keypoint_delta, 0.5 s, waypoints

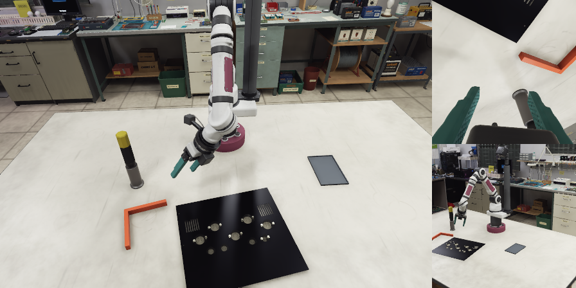R -115 552 572, -50 85 17, -71 -28 -64, 62. Camera 675, -2 62 78, 100 3 0

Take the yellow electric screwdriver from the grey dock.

R419456555581522444539528546
